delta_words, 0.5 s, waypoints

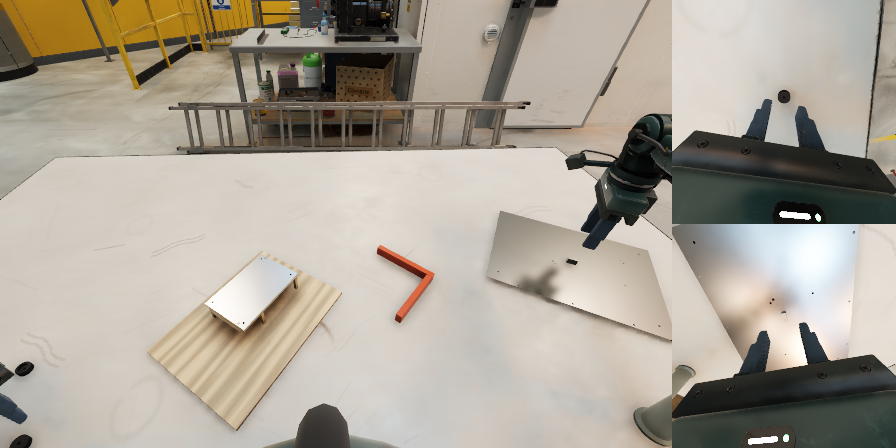R 504 417 454, 0 100 0, 47 0 88, 42. L -429 451 127, 0 100 0, -46 0 -89, 34. Base. Camera 507, 0 65 76, 100 0 0

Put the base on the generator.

R down 69 near 1 close 14 L right 0 B500500500
